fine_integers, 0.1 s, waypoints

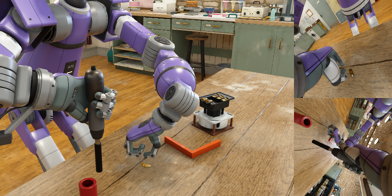R 570 -335 1031, 82 45 -35, -51 85 -11, 0, tips 64 96 79, 21 34 79, 5 30 66, -11 29 67. L 457 -123 792, -1 -1 -100, 92 39 -1, 2, tips 17 -34 107, 18 -59 108, 6 -43 74, -10 -40 67. Base. Camera 883 -711 1254, -53 77 -36, 82 57 0
56970,-33512,103075,-5901,18453,2510,0,6395,9650,7886,2089,3441,7902,523,2965,6601,-1140,2939,6670,45660,-12309,79225,-17298,-26173,180,211,1732,-3419,10678,1808,-5948,10819,647,-4311,7397,-994,-3991,6650,0,0,0

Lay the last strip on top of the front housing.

56847,-33439,103240,-5913,18488,2505,0,6403,9570,7957,2098,3438,7659,476,3116,6391,-1147,3146,6188,45639,-12316,79133,-17193,-26262,161,188,1736,-3423,10678,1842,-5911,10792,639,-4315,7407,-996,-3991,6659,1,-37,1
